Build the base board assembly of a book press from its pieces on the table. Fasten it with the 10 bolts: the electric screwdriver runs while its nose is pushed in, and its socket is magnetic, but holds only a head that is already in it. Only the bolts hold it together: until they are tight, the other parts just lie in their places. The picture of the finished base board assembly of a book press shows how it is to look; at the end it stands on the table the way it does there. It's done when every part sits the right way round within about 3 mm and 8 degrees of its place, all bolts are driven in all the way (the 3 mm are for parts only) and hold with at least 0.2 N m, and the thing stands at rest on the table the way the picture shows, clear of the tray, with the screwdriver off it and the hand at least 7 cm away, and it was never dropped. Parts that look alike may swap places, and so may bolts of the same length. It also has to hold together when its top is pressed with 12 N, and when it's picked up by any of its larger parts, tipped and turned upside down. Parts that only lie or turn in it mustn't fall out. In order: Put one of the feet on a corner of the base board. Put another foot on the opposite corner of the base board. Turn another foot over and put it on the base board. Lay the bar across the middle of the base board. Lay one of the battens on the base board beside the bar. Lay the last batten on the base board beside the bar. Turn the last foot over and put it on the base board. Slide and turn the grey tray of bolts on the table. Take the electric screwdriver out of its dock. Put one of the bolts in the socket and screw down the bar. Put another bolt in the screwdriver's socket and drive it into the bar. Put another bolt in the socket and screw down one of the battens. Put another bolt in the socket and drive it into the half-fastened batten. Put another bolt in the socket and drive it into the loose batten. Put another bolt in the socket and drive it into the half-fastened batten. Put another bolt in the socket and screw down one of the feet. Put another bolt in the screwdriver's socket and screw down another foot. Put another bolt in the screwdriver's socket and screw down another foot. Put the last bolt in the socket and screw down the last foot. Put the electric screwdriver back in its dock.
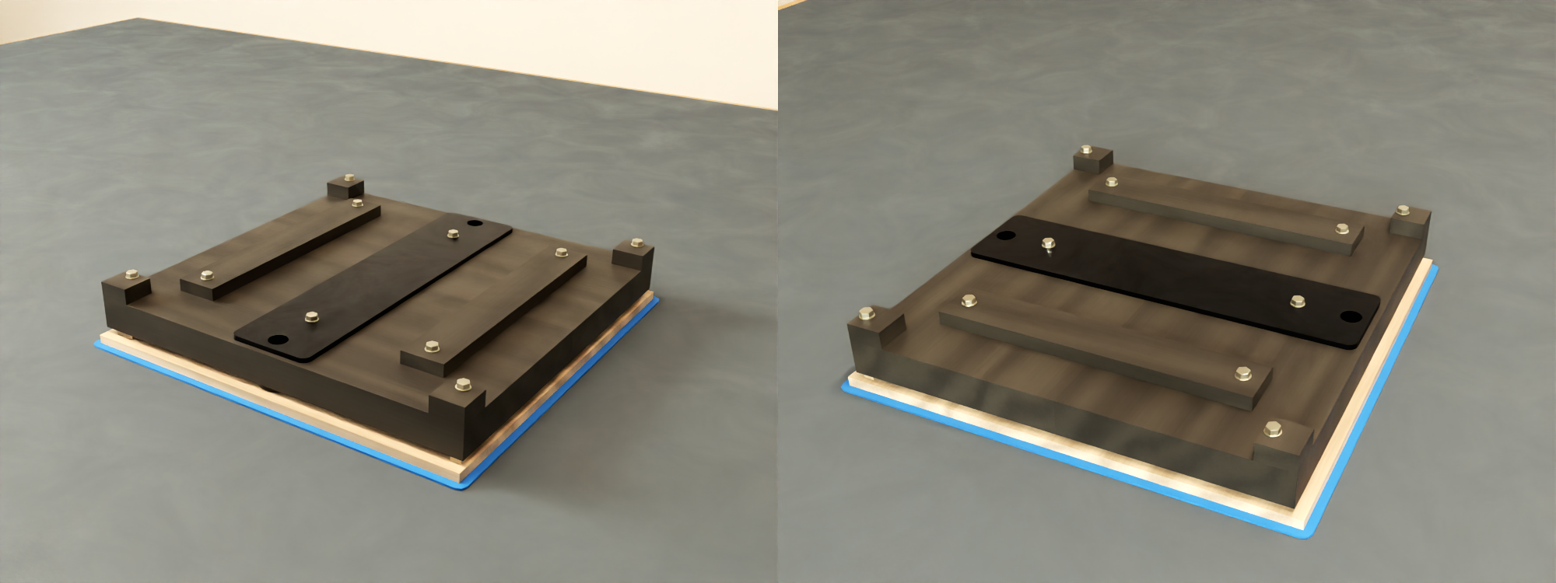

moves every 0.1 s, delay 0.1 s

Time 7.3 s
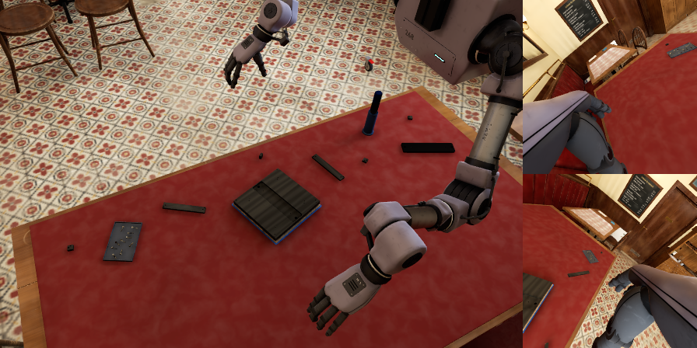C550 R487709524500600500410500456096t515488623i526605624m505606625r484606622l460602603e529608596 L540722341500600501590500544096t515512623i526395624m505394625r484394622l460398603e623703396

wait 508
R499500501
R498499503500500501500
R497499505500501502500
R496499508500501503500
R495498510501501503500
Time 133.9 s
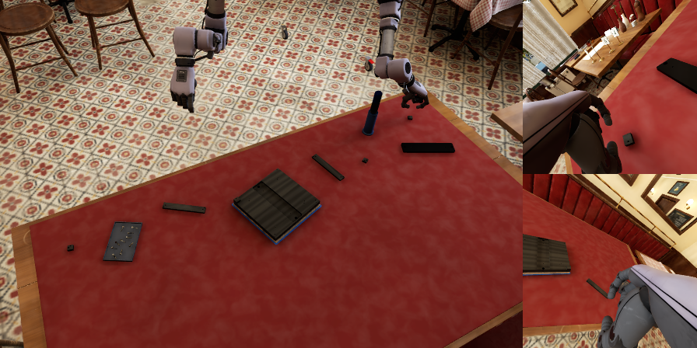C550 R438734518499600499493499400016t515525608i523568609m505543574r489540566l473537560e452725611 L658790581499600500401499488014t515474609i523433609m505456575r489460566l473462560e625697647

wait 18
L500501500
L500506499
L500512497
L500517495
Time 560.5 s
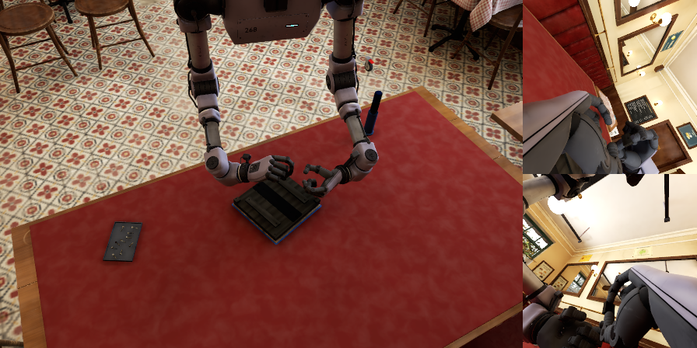C550 R523748457595527484524404482005t515531608i522558609m505545563r488543556l472540551e449725535 L531754456404475513517488598016t515476608i523432609m505457574r489460566l473463560e569726545

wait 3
L499500500
L495497501501500501500
L489493502502500502500
L485492503502500503500
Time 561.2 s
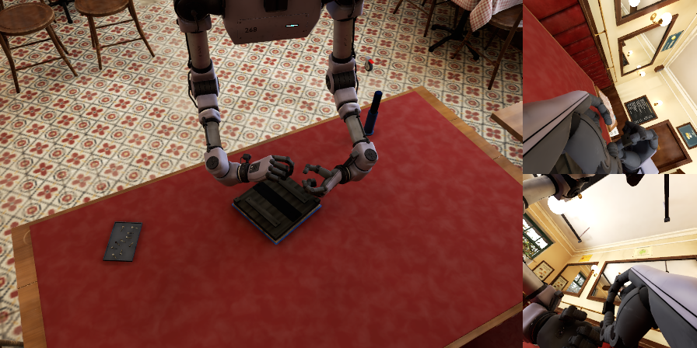C550 R523748457595527484524404482005t515532608i522558609m505545563r488543556l472540551e449725535 L530753457404474513517488598016t515476608i523432609m505457574r489460566l473463560e568726545

L484491502502500504500
L487492502
L490495502501500501500
L492497501
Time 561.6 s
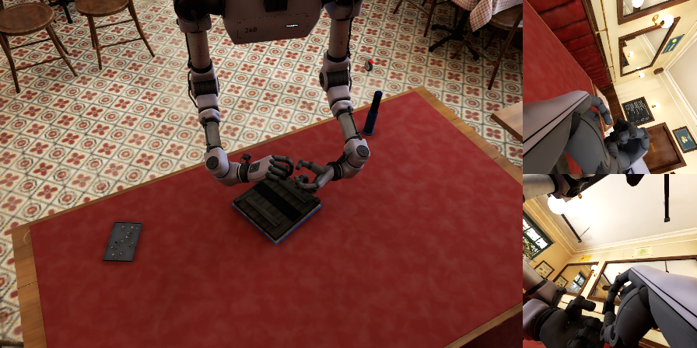C550 R523748457595527484524404482005t515532608i522558609m505545563r488543556l472540551e449725535 L524750458405470512517486597016t515476608i523432609m505457574r489460566l473463560e563726548

L493498500
L495498500
L496499501t500499500i500501500
Lt500495500i499505500
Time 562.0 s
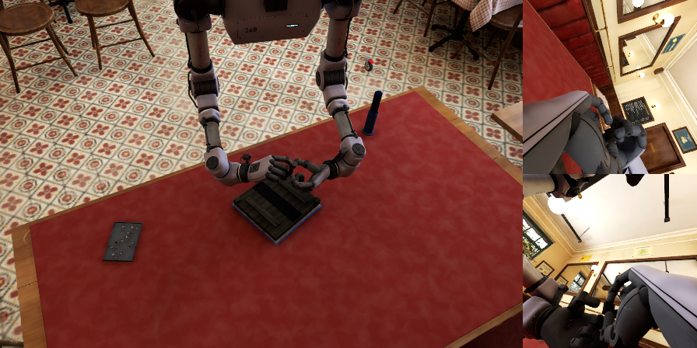C550 R523748457595527484524404482005t515532608i522558609m505545563r488543556l472540551e449725535 L521748458406469512517486597016t515476608i523432609m505457574r489460566l473463560e560726549

hold
Li499505500
Li499505500
Lt500499500i499505500
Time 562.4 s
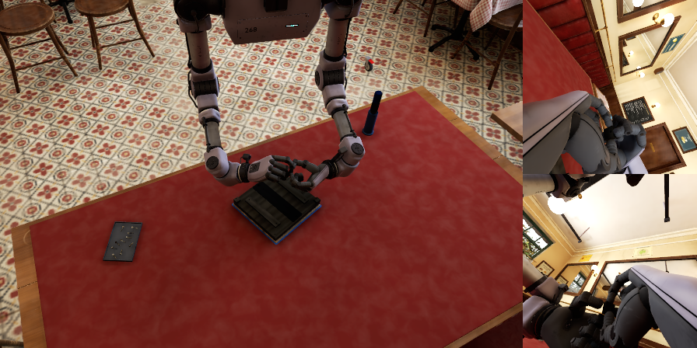C550 R523748457595527484524404482005t515532608i522558609m505545563r488543556l472540551e449725535 L520748458406470512517485597010t515471608i522437609m505457574r489460566l473463560e559726549

Lt500498500i500499500
Lt500497500
Lt500496500
Lt500496500
Lt500500499i500502499
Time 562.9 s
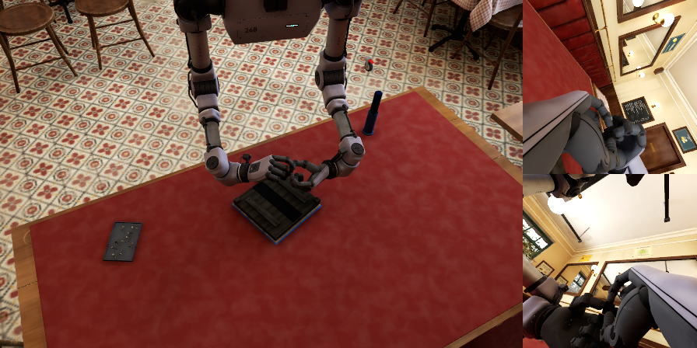C550 R523748457595527484524404482005t515532608i522558609m505545563r488543556l472540551e449725535 L520748458406470512517485597006t515468608i522437610m505457574r489460566l473463560e559726549

Lt501495498i500507497m500500498r500500498l500500498
Lt501490495i499511494m500500497r500500497
Lt502488495i499512494m500500497r500500497l500500497
Lm500500497r500500497
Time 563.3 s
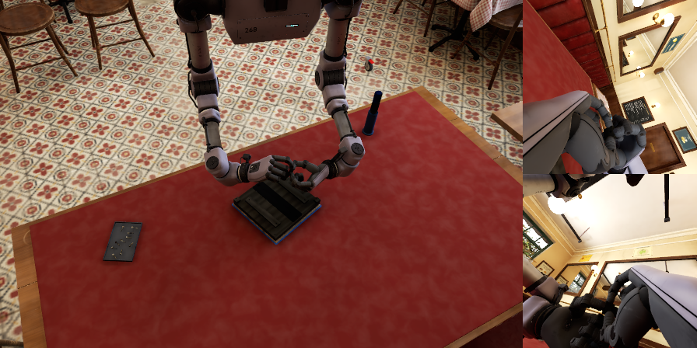C550 R523748457595527484524404482005t515532608i522558609m505545563r488543556l472540551e449725535 L520748458406470512517485597003t515466608i522439609m505457573r489460564l473463558e559726549

Lt502488495i499512494m500500497r500500497l500500498
Lm500500497r500500497l500500498
Rt502507498i500494497 Lm500500497r500500497l500500498
Rt501500500i500499500 Lt502488494m500500497r500499497l500500498
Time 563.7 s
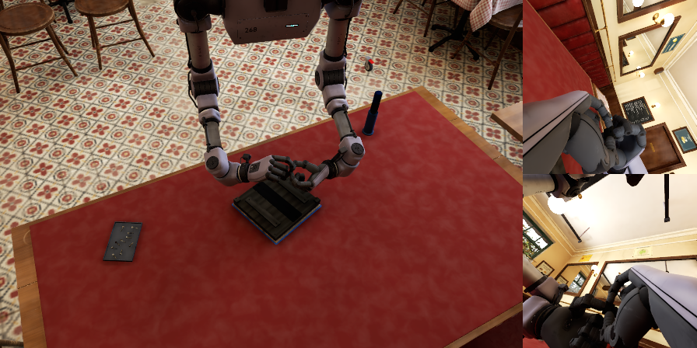C550 R523748457595527484524404482005t515532608i522558609m505545563r488543556l472540551e449725535 L520748458406470512517485597003t515466608i522439609m505457569r489460561l473463556e559726549

Rt500499500i500501500 Lm500500497l500499498
Lm500500497r500499498l500499498
Rt500499499i500501499 Lr500499498l500499498
Lm500499498r500499499
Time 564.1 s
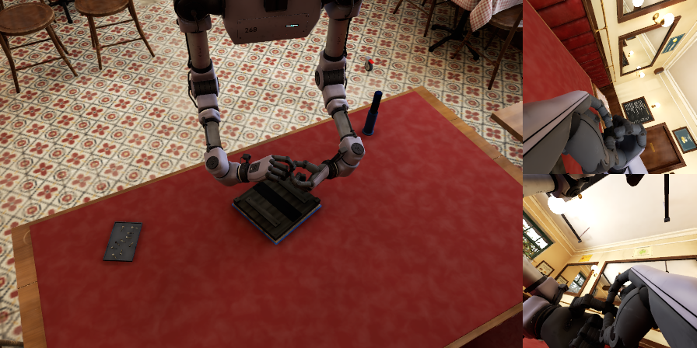C550 R523748457595527484524404482007t515530608i522559610m505545563r488543556l472540551e449725535 L520748458406470512517485597003t515466608i522439610m505457565r488459558l473462553e559726549

Rt500495500i500505500m500500501 Lr500498499l500499499
Rt500491501i501510500m500499505r500498504l500499504 Lm500499499l500499499
Rt501494500i501508500m500500506r500497506l500499505 Ll500499499
Rt500499500m500500506r500497507l500499505
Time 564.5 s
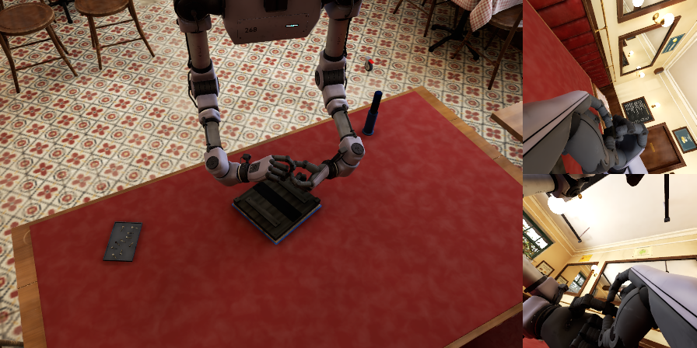C550 R523748457595527484524404482015t515524608i523565609m505544565r488543557l472539552e449725535 L520748458406470512517485597004t515466608i522439610m505456563r488457556l472461551e559726549

R497499501t500502500m500500506r500499506l500499504 Ll500499500
R492498502m500499505r500500504l500499504
R486497503
R482495503r500500501
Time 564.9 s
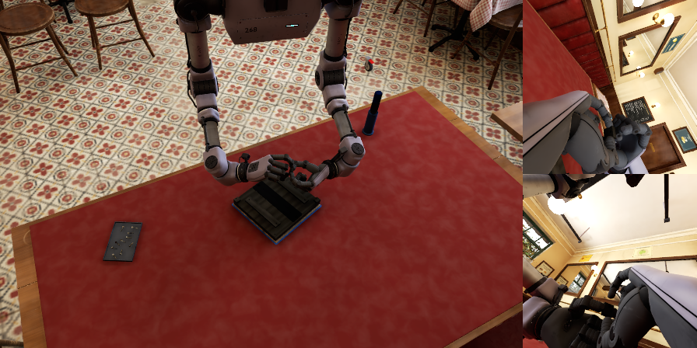C550 R522748457595527484524404483018t515523608i523569609m505544573r489540565l473538558e447725535 L520748458406470512517485597004t515466608i522439610m505455563r488457556l472460551e559726549

R482495503
R483496502
R488497502
R495498501
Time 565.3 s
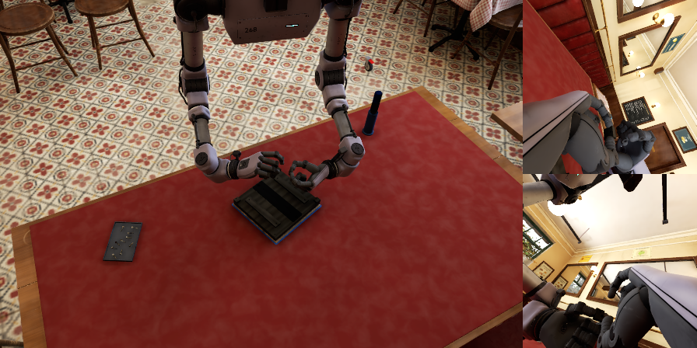C550 R514746458595527484524405482017t515524608i523569609m505543574r489540566l473538559e440724537 L520748458406470512517485597004t515466608i522439610m505455563r488457556l472460551e559726549

hold
R500500500
hold
hold
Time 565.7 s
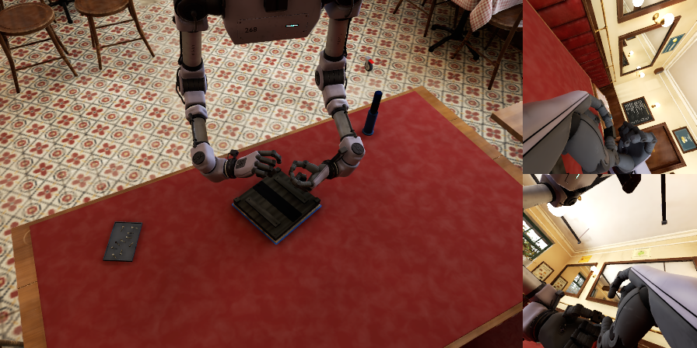C550 R513745458595527484524404482017t515524608i523569609m505543574r489540566l473538559e438724537 L520748458406470512517485597004t515466608i522439610m505455563r488457556l472460551e559726549

hold
Li499512493
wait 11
Lt503488495
hold
hold
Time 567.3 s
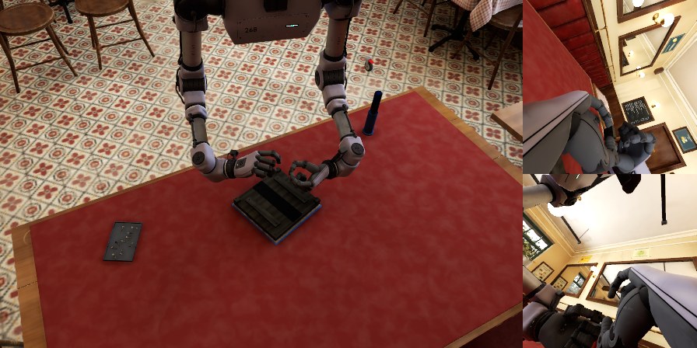C550 R512746459595527484524404482017t515524608i523569609m505543574r489540566l473538559e438724537 L520748458406470512517485597004t515466608i522439610m505455563r488457556l472460551e559726549

hold
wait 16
Lt502488495
hold
R499500499 L502500500
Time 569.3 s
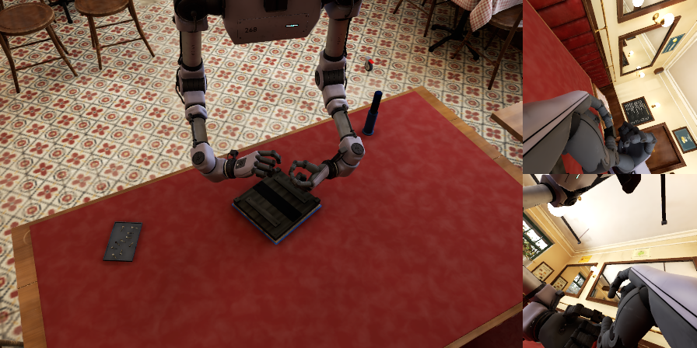C550 R512746459595527484524404482017t515524608i523569609m505543574r489540566l473538559e438724537 L520748458406470512517485597004t515466608i522439610m505455563r488457556l472460551e559726549

R496499497502502502500 L508502499
R491498495504504505500 L516505497500500499500
R486496492506506507500 L526508494499500494500
R482495489508509509500 L533510491497500488500
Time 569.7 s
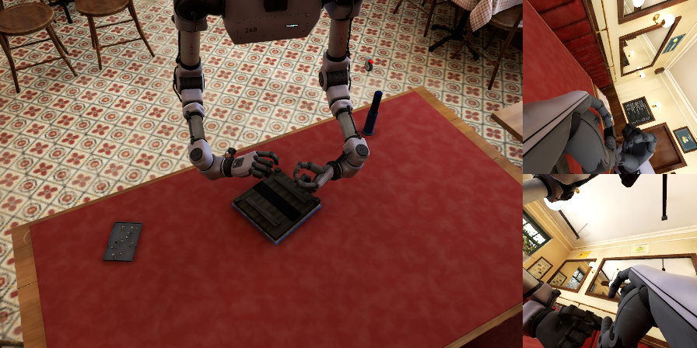C550 R510745457593532481528407478017t515524608i523569609m505543574r489540566l473538559e436724538 L525750457405471512517485597004t515466608i522439610m505455563r488457556l472460551e563726548

R478494486510511512500 L536511488496501481500
R475493485511512513500 L534511486496501477500
R473492483511513514500 L533511485495500475500
R473492483512513514500 L532511485495500474500
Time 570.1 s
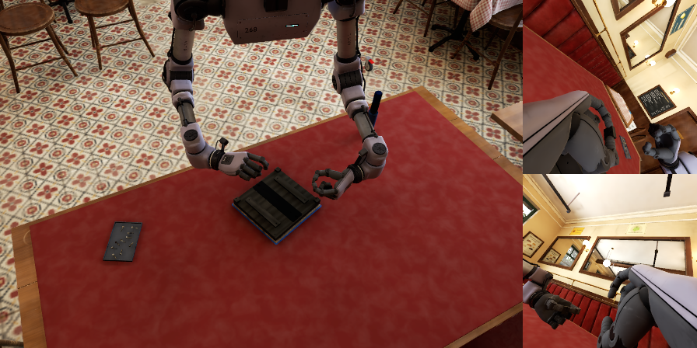C550 R499743450582551474539417459017t515524608i523569609m505543574r489540566l473538559e426720544 L540756452401501514514486598004t515466608i522439610m505455563r488457556l472460551e574725544

R474492483512513514500 L532511486495501474500
R475493483511513514500 L531511485495501475500
R475493482511513514500 L531511485495500474500
R474494482512513514500 L531511485495500474500
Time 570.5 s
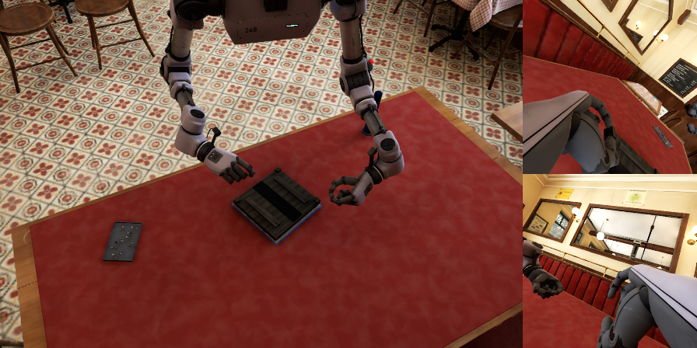C550 R487740443565571472544435438017t515524608i523569609m505543574r489540566l473538559e424718548 L554762445409539513510489599004t515466608i522439610m505455563r488457556l472460551e580724540

R474494481512514515500 L530511486495501474500
R474493480512514515500 L530512485494501473500
R474493481512513515500 L529512485494501473500
R473494481512513515500 L528513486495500474500
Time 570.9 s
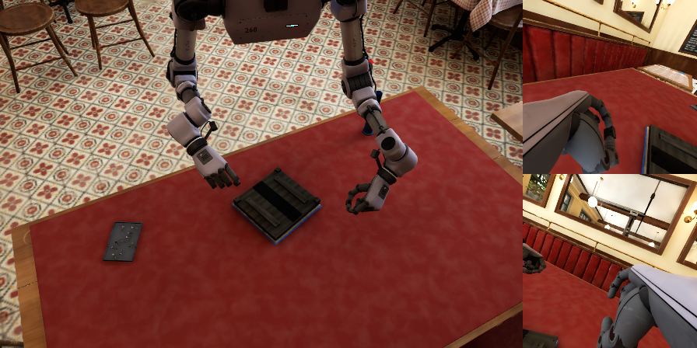C550 R477738436546585475543454423017t515524608i523569609m505543574r489540566l473538559e429721545 L567768440427568510508493599003t515466608i522439609m505455563r488457556l472460551e581723536

R473495481512513515500 L528513486495500474500
R474495481512513516500 L530514486495501473500
R475495481512513515500 L528514486495501474500
R476494482512513514500 L528514486495500474500
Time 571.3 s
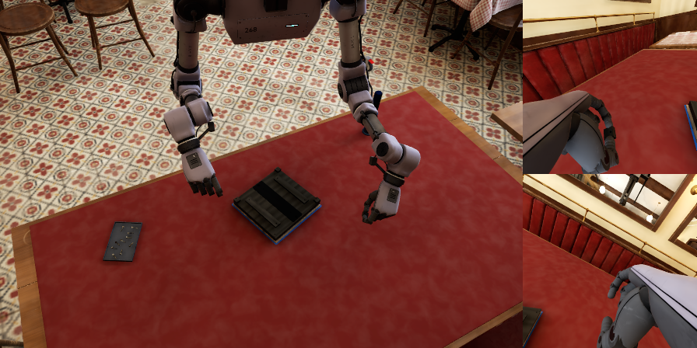C550 R463736428520597486533480408017t515524608i523569609m505543574r489540566l473538559e434724533 L583775433463593504507499600003t515466608i522439609m505455563r488457556l472460551e577723531

R479496485510510512500 L524513488496500477500
R483497488508508510500 L519511491496501481500
R488498491506506508500 L513509493497501486500i499512493
R493498495504504505500 L508506496498500491500
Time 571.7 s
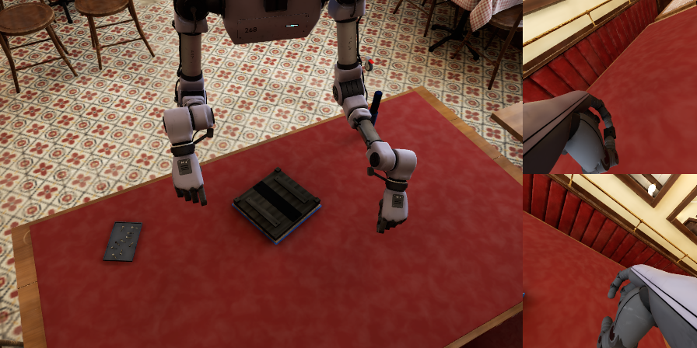C550 R455734422505600496522495403017t515524608i523569609m505543574r489540566l473538559e440725518 L594780428491600498508503600003t515466608i522439609m505455563r488457556l472460551e573724527

R497499498 L504503499499500495500
R499500500501500501500 L500501500
hold
hold
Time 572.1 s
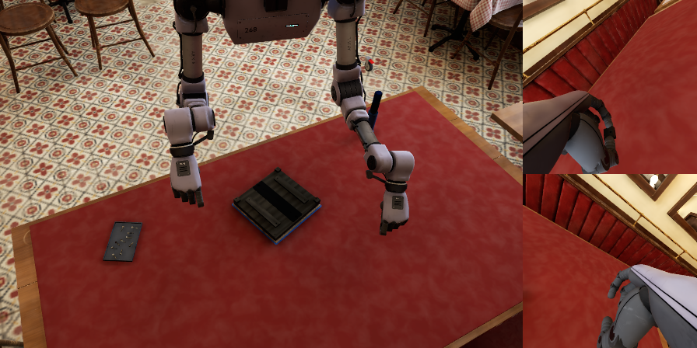C550 R453734421500600500519500402017t515524608i523569609m505543574r489540566l473538559e442725514 L596781427500600496509504600003t515466608i522439609m505455563r488457556l472460551e571724527

hold
B499500499
B496498490
B489496473
L498501501 B482493455
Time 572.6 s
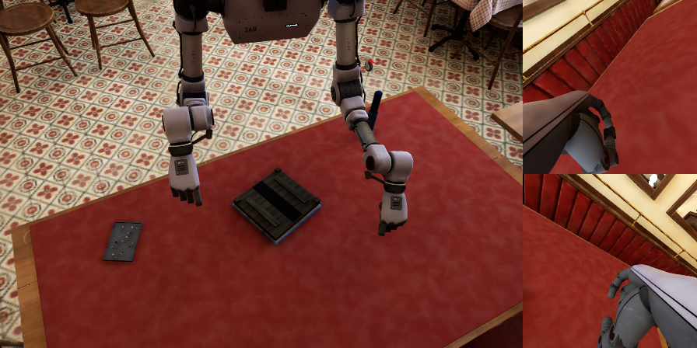C550 R450734423500600500517500401017t515524608i523569609m505543574r489540566l473538559e441725515 L593781425500600496511504599003t515466608i522439609m505455563r488457556l472460551e570724526

B477491444
B476491440
B477492442
B481493453
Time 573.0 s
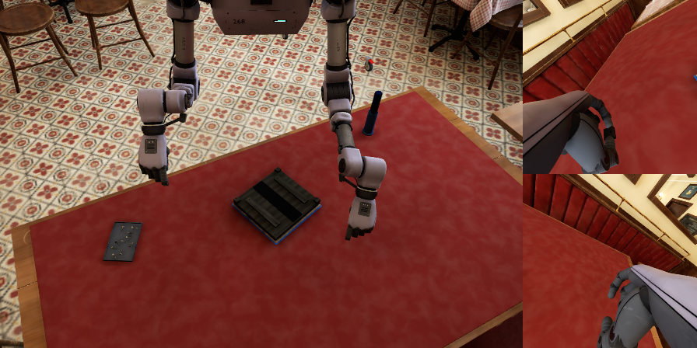C550 R425734443500600500500500400017t515524608i523569609m505543574r489540566l473538559e432725534 L566782421499600497527504596003t515466608i522439609m505455563r488457556l472460551e562724524

B488495471
B495498487
B496497487
B491493473
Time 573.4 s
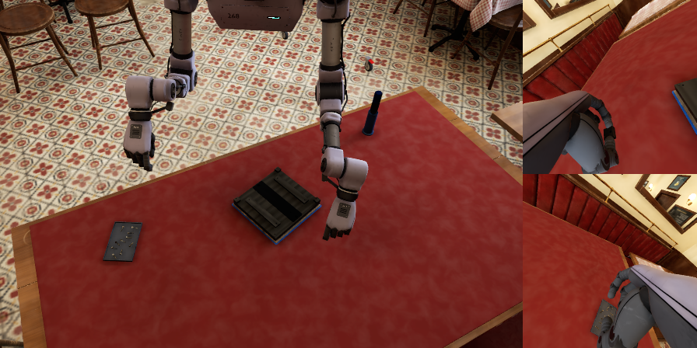C550 R414734454500600500492500400017t515524608i523569609m505543574r489540566l473538559e428725547 L554782421499600497535504594003t515466608i522439609m505455563r488457556l472460551e557724524

B485488455
B480485443
B478485439
B479486443
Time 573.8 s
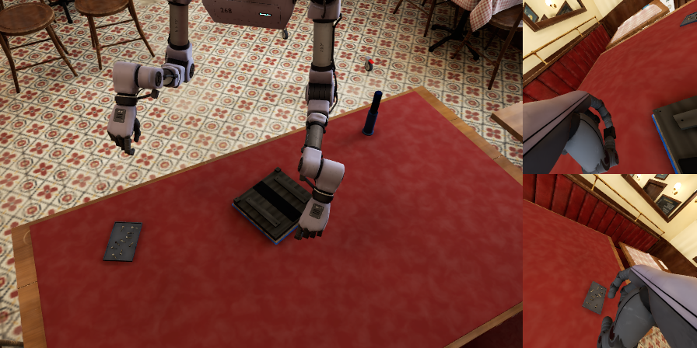C550 R396734474500600500478500402017t515524608i523569609m505543574r489540566l473538559e424725560 L529782421498600497548504588003t515466608i522439609m505455563r488457556l472460551e548724523

B484488455
B491493472
hold
Lt503488494
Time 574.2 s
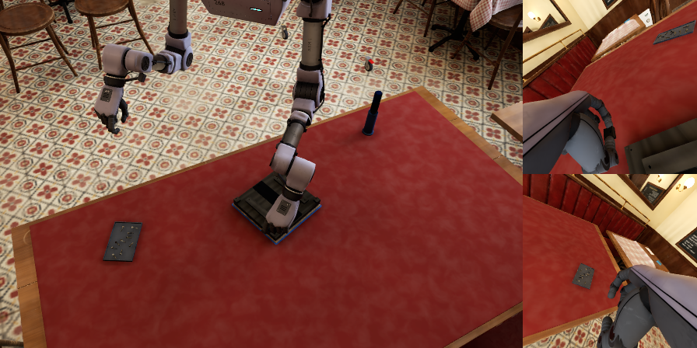C550 R383734493500600500467500406017t515524608i523569609m505543574r489540566l473538559e421725578 L509782425498600497558503581003t515466608i522439609m505455563r488457556l472460551e539724524

hold
R499500500
hold
hold
